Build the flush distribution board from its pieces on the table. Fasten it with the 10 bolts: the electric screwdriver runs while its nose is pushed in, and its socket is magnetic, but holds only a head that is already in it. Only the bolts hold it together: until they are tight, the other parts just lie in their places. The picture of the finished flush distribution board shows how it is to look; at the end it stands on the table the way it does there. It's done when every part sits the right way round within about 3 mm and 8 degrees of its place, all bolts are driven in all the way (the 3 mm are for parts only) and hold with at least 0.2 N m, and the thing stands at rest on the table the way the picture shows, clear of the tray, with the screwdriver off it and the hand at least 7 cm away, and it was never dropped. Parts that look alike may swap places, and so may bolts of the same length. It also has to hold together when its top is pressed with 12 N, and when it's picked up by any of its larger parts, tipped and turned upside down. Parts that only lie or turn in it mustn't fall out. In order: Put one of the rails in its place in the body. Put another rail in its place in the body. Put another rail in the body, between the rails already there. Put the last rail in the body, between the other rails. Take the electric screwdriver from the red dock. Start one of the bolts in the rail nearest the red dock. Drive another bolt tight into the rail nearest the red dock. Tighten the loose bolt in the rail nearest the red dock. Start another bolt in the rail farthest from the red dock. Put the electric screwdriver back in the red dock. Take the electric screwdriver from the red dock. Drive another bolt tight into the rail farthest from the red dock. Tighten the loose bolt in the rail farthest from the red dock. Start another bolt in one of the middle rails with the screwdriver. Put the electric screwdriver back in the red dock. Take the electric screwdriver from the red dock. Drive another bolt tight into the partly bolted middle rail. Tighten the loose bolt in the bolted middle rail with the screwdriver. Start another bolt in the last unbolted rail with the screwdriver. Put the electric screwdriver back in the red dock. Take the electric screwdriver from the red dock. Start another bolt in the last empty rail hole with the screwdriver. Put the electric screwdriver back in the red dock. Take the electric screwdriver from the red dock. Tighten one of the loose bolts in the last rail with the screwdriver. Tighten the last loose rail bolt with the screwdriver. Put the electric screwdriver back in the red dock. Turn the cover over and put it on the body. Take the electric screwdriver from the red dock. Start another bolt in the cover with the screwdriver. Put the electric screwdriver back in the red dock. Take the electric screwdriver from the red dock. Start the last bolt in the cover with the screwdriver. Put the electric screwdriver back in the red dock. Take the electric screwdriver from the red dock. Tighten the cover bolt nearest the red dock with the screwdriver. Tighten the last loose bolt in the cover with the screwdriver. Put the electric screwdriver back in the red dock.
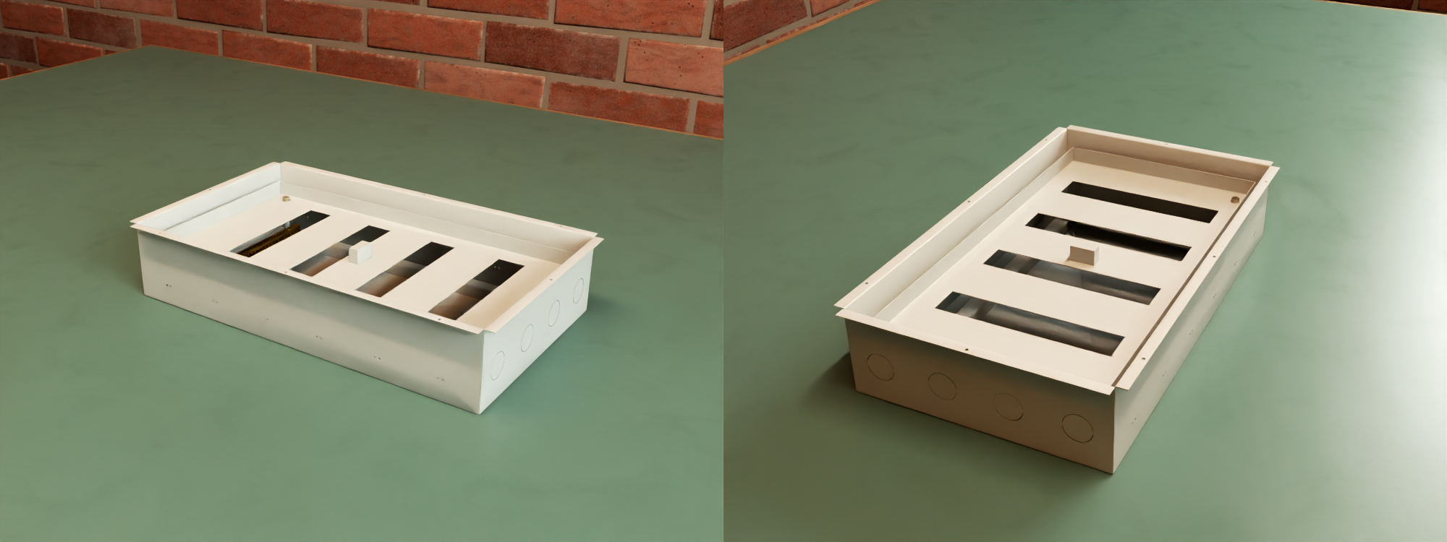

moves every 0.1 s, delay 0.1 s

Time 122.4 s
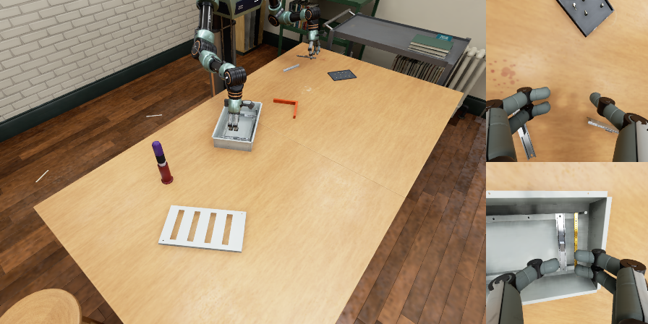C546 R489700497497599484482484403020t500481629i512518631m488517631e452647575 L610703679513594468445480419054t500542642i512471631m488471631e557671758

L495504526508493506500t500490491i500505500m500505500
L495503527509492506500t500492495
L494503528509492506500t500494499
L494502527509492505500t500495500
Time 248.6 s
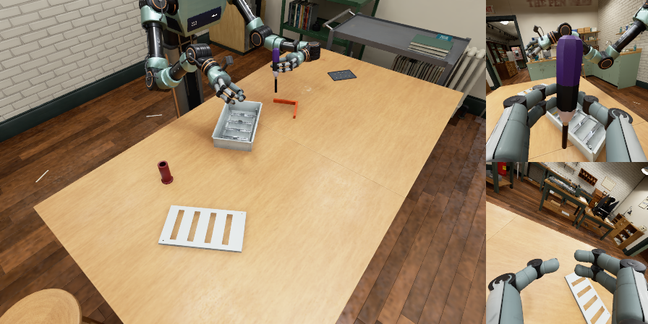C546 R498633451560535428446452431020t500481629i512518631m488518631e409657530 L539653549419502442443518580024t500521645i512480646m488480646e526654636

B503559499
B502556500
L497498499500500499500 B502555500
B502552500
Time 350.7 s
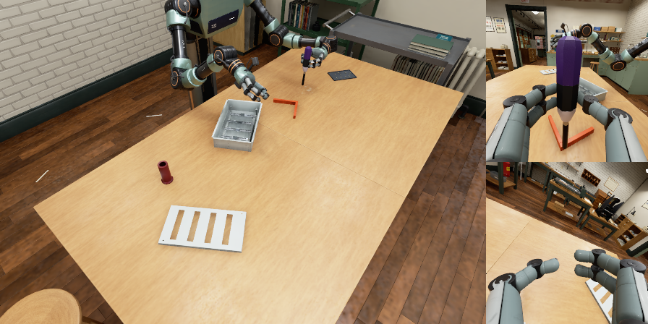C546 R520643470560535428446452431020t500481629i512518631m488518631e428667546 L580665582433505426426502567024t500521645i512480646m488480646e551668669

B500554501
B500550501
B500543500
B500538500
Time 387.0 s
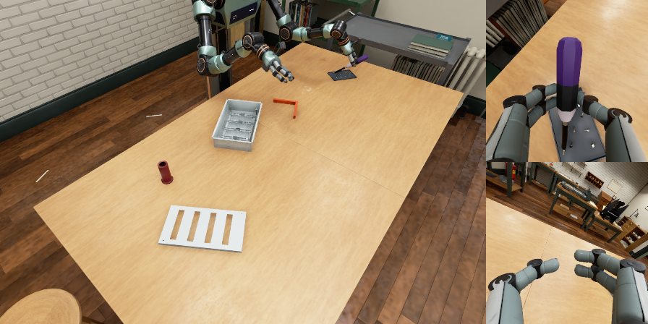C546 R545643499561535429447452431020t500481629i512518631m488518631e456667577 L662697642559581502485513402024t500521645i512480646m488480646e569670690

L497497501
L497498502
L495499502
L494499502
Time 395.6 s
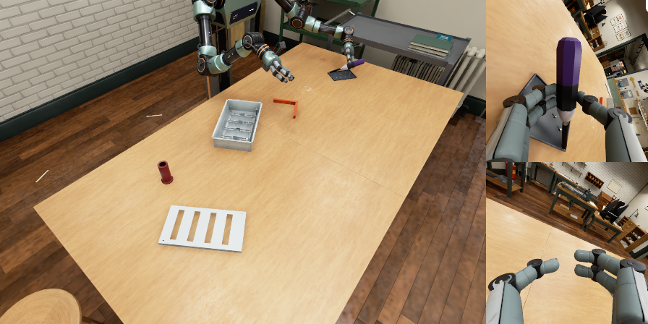C546 R545643499561535429447452431020t500481629i512518631m488518631e456667577 L658701645493536407448419472024t500521645i512479646m488480646e588663723

hold
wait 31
L500497500
L503496499
L505494497
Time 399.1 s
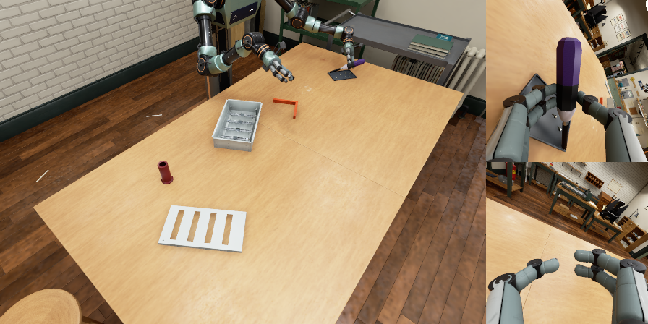C546 R545643499561535429447452431020t500481629i512518631m488518631e456667577 L659701645493536407448419472024t500521645i512479646m488480646e588662723

L508493495
L511493494
L510493494
L507494495
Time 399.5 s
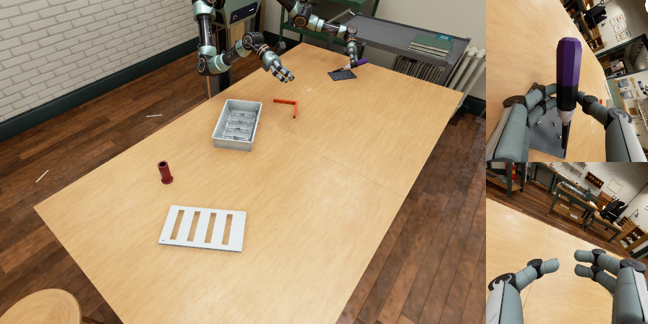C546 R545643499561535429447452431020t500481629i512518631m488518631e456667577 L663699642493536407448419473024t500521645i512479646m488480646e592657718

L503495498
hold
L499498501
hold
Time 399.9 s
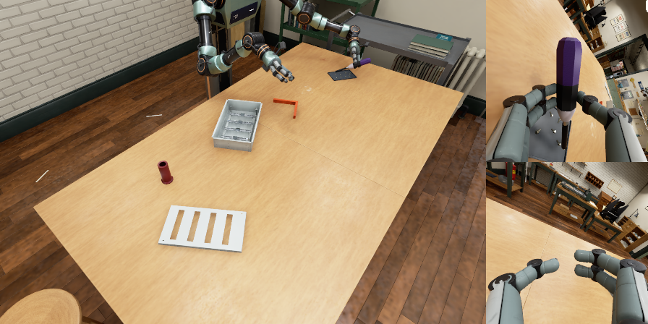C546 R545643499561535429447452431020t500481629i512518631m488518631e456667577 L665698641493536407447419472024t500521645i512479646m488480646e595653714

hold
hold
hold
hold
hold
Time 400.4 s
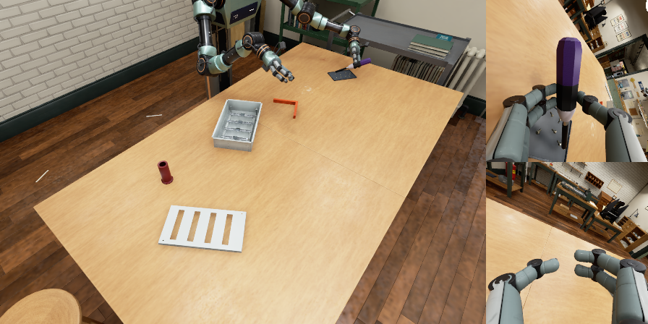C546 R545643499561535429447452431020t500481629i512518631m488518631e456667577 L665698641493536407447420472024t500521645i512479646m488480646e595652714

hold
hold
hold
hold
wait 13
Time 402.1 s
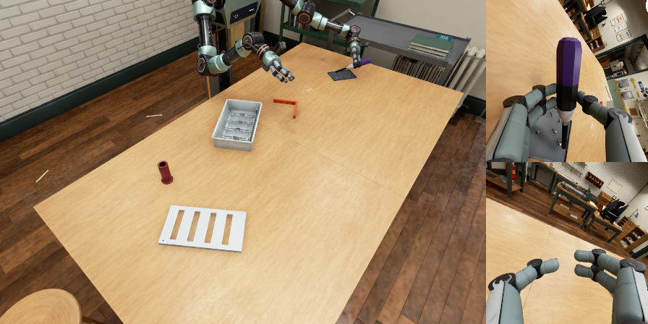C546 R545643499561535429447452431020t500481629i512518631m488518631e456667577 L665698641493536407448420472024t500521645i512479646m488480646e595652714

hold
hold
hold
hold
hold
hold
hold
Li500520492
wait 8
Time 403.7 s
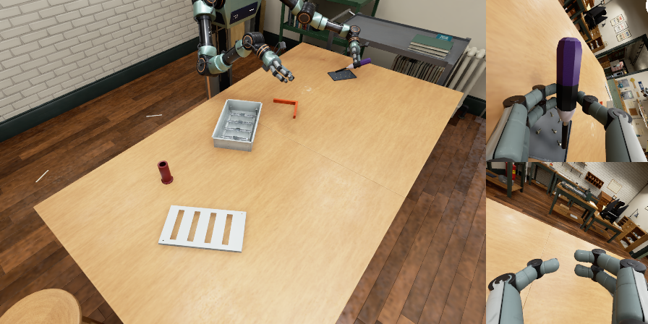C546 R545643499561535429447452431020t500481629i512518631m488518631e456667577 L665698641493536407448420472024t500521645i512479646m488480646e595652714

hold
hold
hold
hold
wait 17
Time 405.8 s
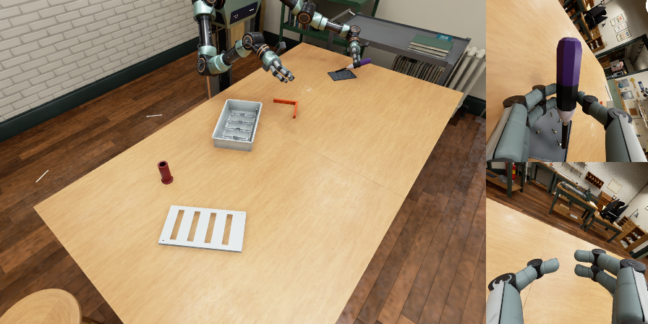C546 R545643499561535429447452431020t500481629i512518631m488518631e456667577 L665698641493536407448420472024t500521645i512479646m488480646e595652714

hold
hold
hold
hold
hold
hold
Lt500478491
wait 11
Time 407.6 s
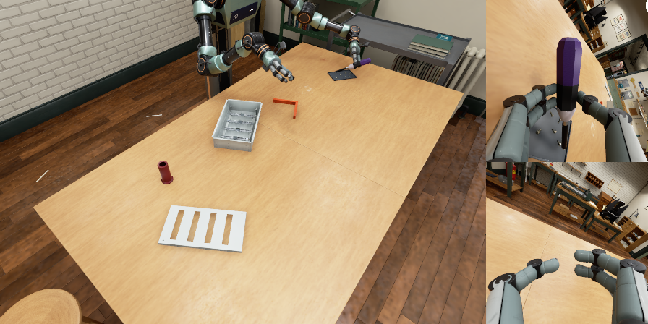C546 R545643499561535429447452431020t500481629i512518631m488518631e456667577 L665698641493536407448420472024t500521645i512479646m488480646e595652714

hold
hold
hold
hold
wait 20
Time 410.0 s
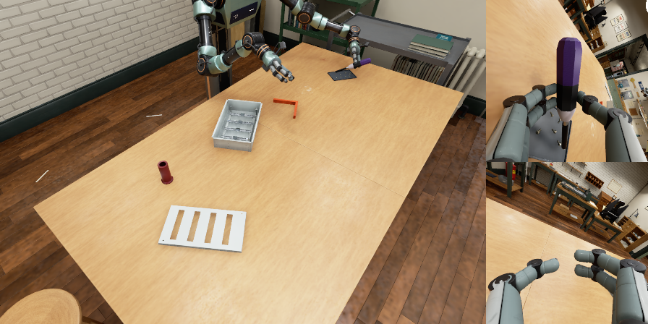C546 R545643499561535429447452431020t500481629i512518631m488518631e456667577 L665698641493536407448420472024t500521645i512479646m488480646e595652714

hold
hold
hold
hold
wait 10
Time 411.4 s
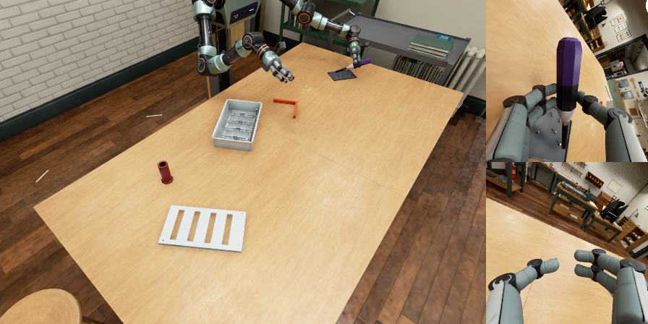C546 R545643499561535429447452431020t500481629i512518631m488518631e456667577 L665698641493536407448420472024t500521645i512479646m488480646e595652714

hold
hold
hold
hold
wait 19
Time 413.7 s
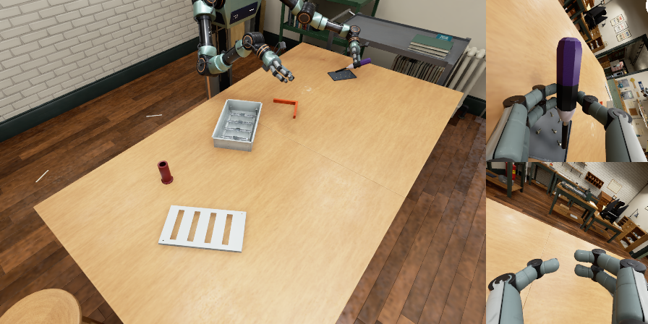C546 R545643499561535429447452431020t500481629i512518631m488518631e456667577 L665698641493536407448420472024t500521645i512479646m488480646e595652714

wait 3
L498497501
L499494500499500500500
L500489500498500499500
L501482501497500496500
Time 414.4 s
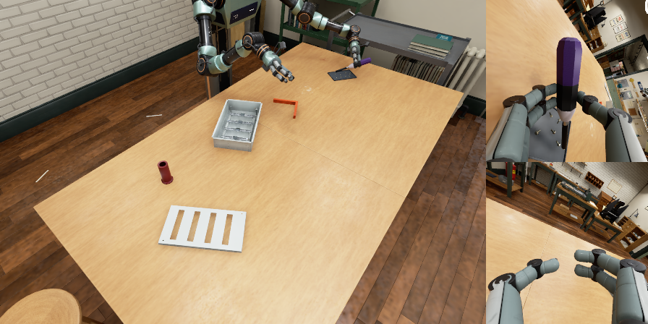C546 R545643499561535429447452431020t500481629i512518631m488518631e456667577 L666697641493535407447419473024t500521645i512479646m488480646e595652714

L500477502496500494500
L498474503495500493500
L496474502495500492500
L495480501496500494500
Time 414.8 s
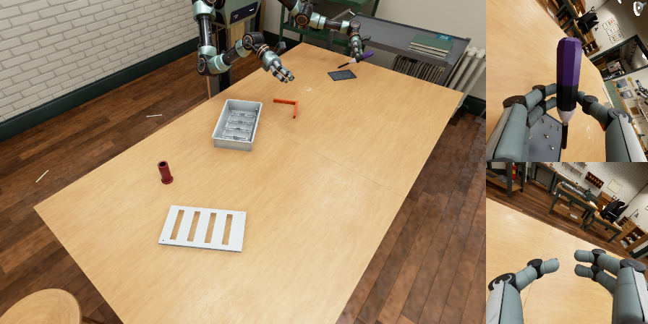C546 R545643499561535429447452431020t500481629i512518631m488518631e456667577 L666688641496530405440423478024t500521645i512479646m488480646e593656719

L496487500498500496500
L497492500
L498496500499500499500
hold
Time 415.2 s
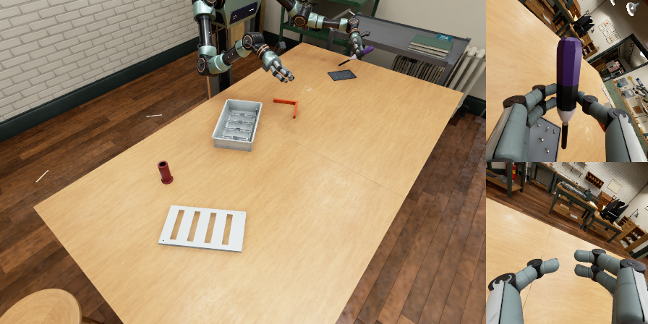C546 R545643499561535429447452431020t500481629i512518631m488518631e456667577 L665683641498528404436426480024t500521645i512480646m488480646e591659723

hold
hold
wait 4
B500497500
B499491500
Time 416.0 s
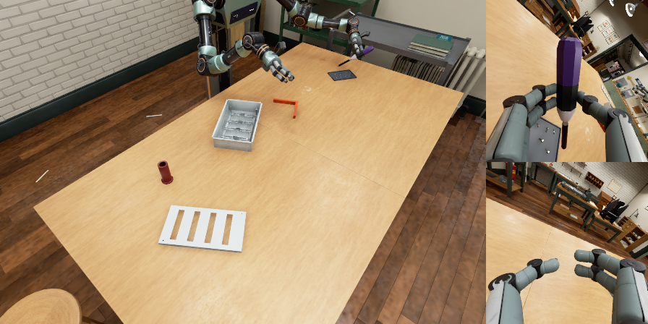C546 R545643499561535429447452431020t500481629i512518631m488518631e456667577 L665683641498527404436426480024t500521645i512480646m488480646e591659723

B499484500
B498477500
B497470500
B497463500
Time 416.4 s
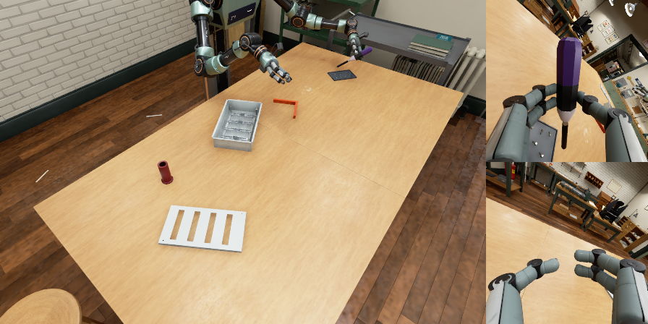C546 R541643495560535429447452431020t500481629i512518631m488518631e451667573 L661683637498527404436426480024t500521645i512480646m488480646e586659718

B497458500
B496452500
B496448500
B496443500
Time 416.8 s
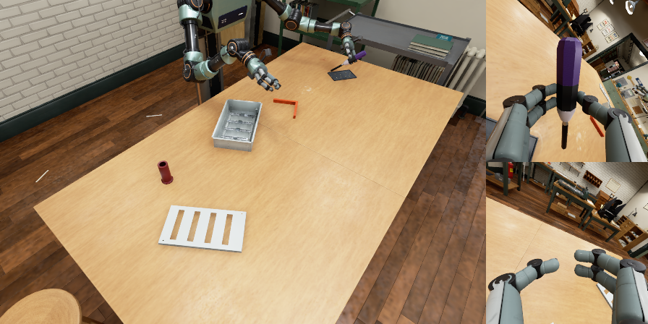C546 R528643482560535429447452431020t500481629i512518631m488518631e438667560 L648684624498527404436426480024t500521645i512480646m488480646e573659705

B495439499
B494436499
B494432500
B495431500
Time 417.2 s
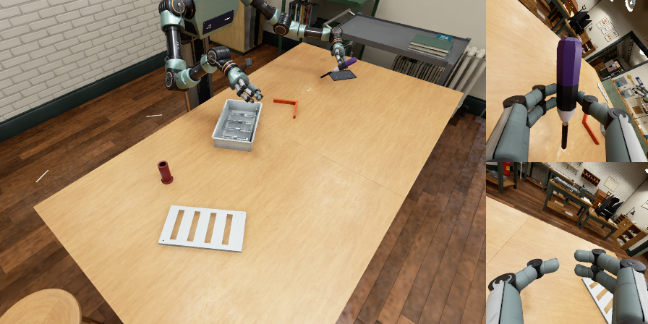C546 R509643463560535429446452431020t500481629i512518631m488518631e419667541 L629684605498527404436426480024t500521645i512480646m488480646e554659686

B495430500
B494430500
B494428500
B494430499
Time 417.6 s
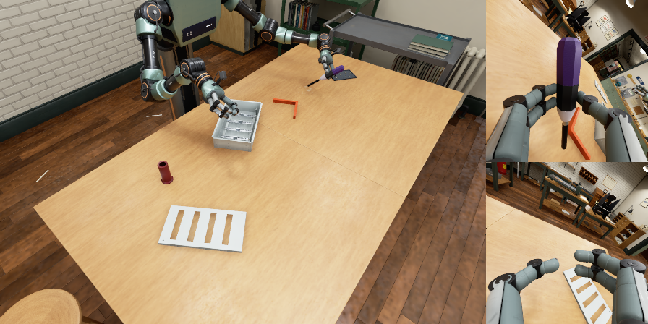C546 R487643441560535429447452431020t500481629i512518631m488518631e397667519 L607684583498527404436426480024t500521645i512479646m488480646e532659664

B495431499
B495433500
B495437500
B495440500
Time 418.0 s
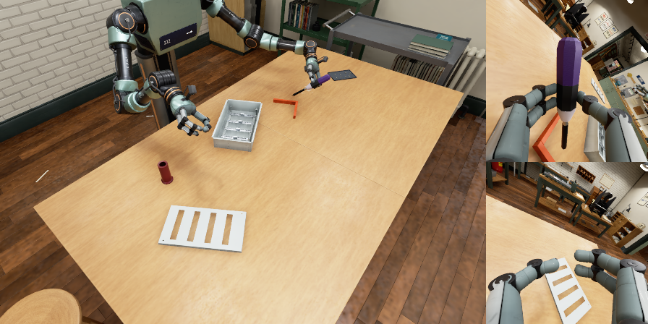C546 R465643418560535429446452431020t500481629i512518631m488518631e375667497 L585683560498528404436426480024t500521645i512480646m488480646e511659642

B495443500
B496448500
B496453500
B497459500
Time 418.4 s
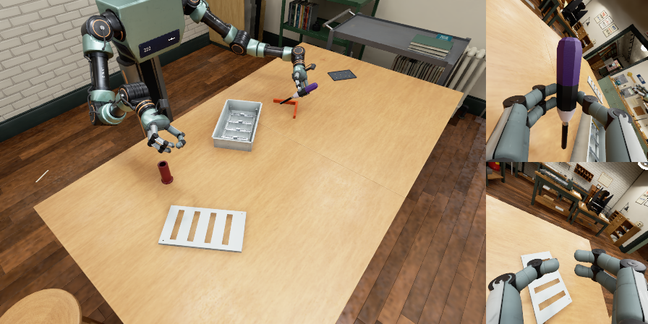C546 R446643400560535429446452431020t500481629i512518631m488518631e357667479 L566683542498528404436426480024t500521645i512480646m488480646e493659624

B497464500
B498470500
B498476500
B498483500
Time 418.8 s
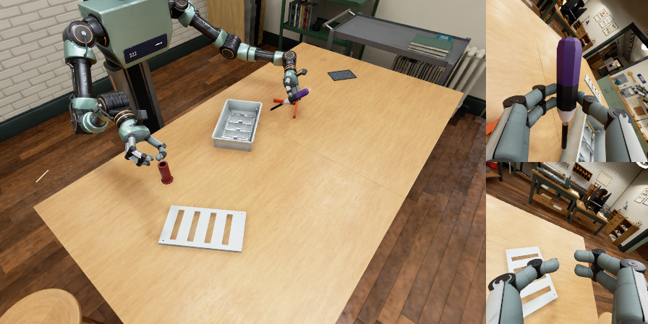C546 R435643389560535429446452431020t500481629i512518631m488518631e346667468 L555683531498528404436426480024t500521645i512480646m488480646e481659613

B499490499
hold
hold
hold
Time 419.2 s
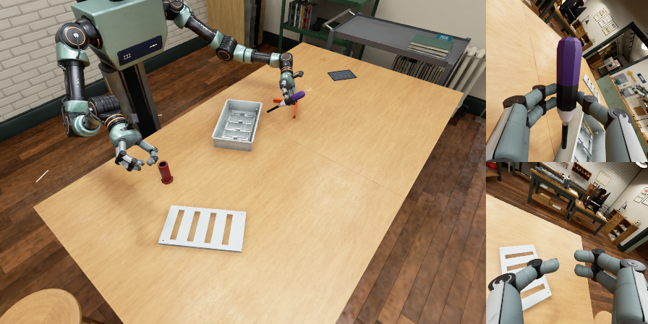C546 R431643385560535429446452431020t500481629i512518631m488518631e342667464 L551683527498528404436426480024t500521645i512480646m488480646e477659609

hold
hold
L498497500
hold
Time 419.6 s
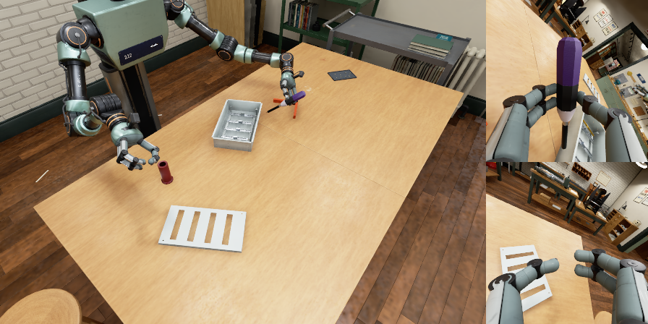C546 R431643386560535428446452431020t500481629i512518631m488518631e342667464 L552683527498527404436426480024t500521645i512480646m488480646e478659609

hold
hold
hold
hold
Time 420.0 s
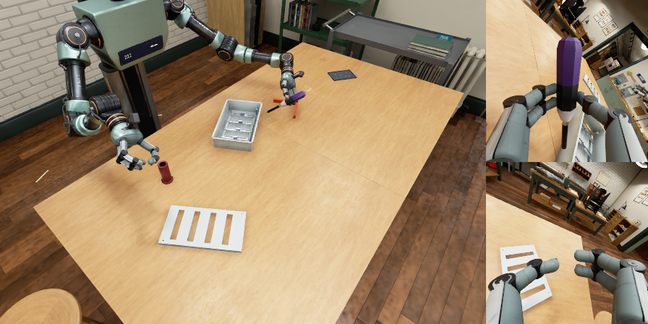C546 R431643385560535428446452431020t500481629i512518631m488518631e342667464 L552683527498527404436426480024t500521645i512480646m488480646e478659609

hold
hold
hold
hold
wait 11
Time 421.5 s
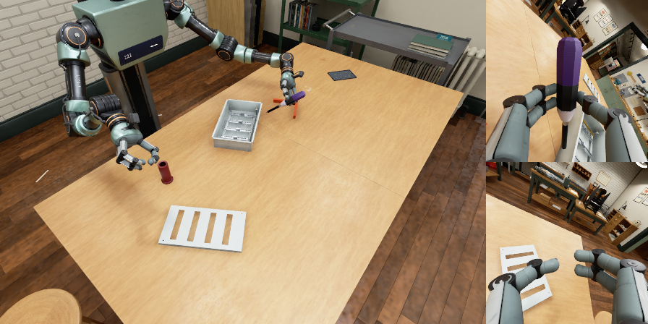C546 R431643385560535428446452431020t500481629i512518631m488518631e342667464 L552683527498527404436426480024t500521645i512480646m488480646e478659609

hold
hold
hold
hold
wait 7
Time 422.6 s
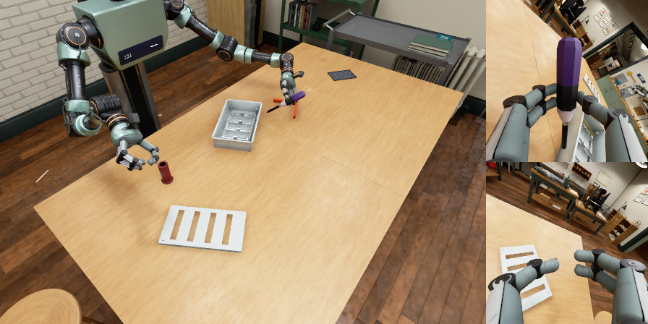C546 R431643385560535428446452431020t500481629i512518631m488518631e342667464 L552683527498527404436426480024t500521645i512480646m488480646e478659609

hold
hold
hold
hold
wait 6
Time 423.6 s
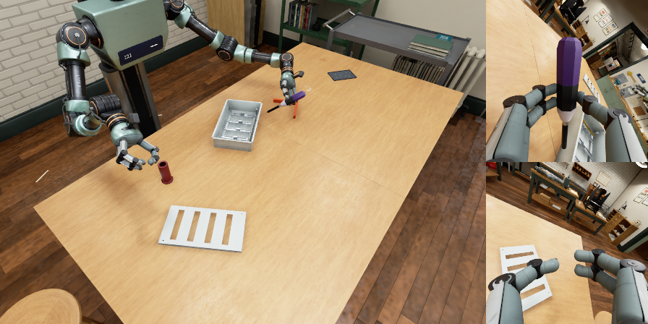C546 R431643385560535428446452431020t500481629i512518631m488518631e342667464 L552683527498527404436426480024t500521645i512480646m488480646e478659609

hold
hold
hold
hold
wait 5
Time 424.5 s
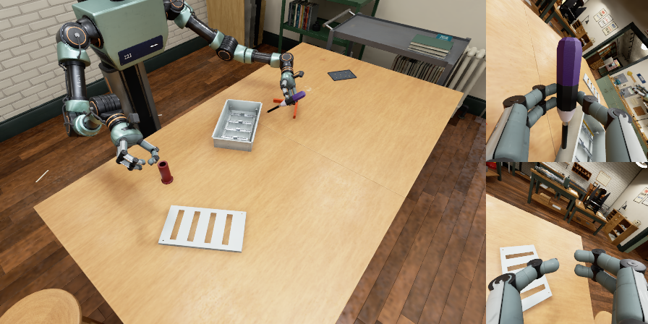C546 R431643385560535428446452431020t500481629i512518631m488518631e342667464 L552683527498527404436426480024t500521645i512480646m488480646e478659609

hold
hold
hold
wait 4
L495495498499501498500
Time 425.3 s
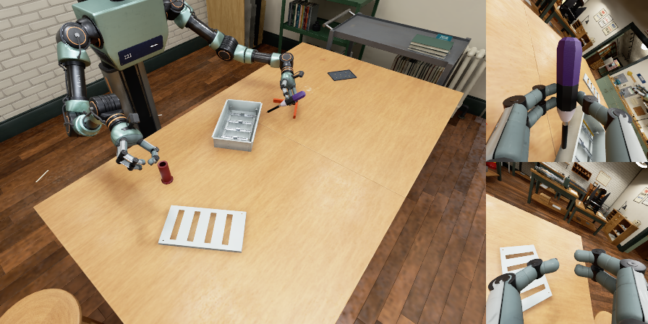C546 R431643385560535428446452431020t500481629i512518631m488518631e342667464 L552683527498527404436426480024t500521645i512480646m488480646e478659609

L490491494499503495500
L482485489498506492500
L476481484497509488500
L469478481496512485500
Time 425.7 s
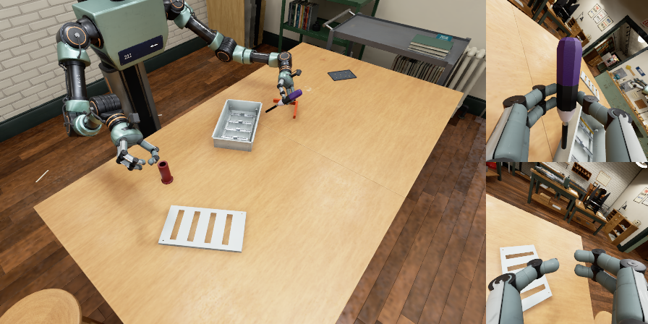C546 R431643385560535428446452431020t500481629i512518631m488518631e342667464 L546679523494526404428431486024t500521645i512480646m488480646e476661610

L463477479495513483500
L460479480494513483500
L457483482494513484500
L456487484493513485500
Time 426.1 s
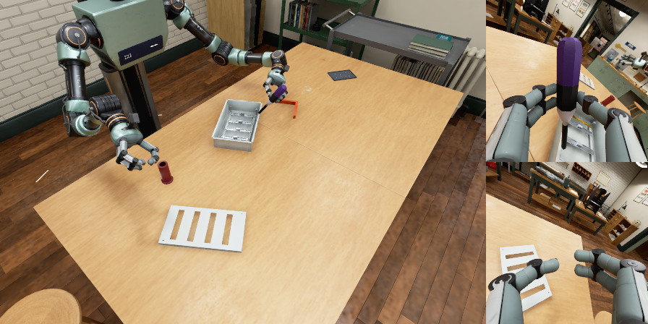C546 R431643385560535428446452431020t500481629i512518631m488518631e342667464 L530670514481522404413452506024t500521645i512480646m488480646e472666609

L455491484493512486500
L454494486492512487500
L453495488492511488500
L451497489491511489500
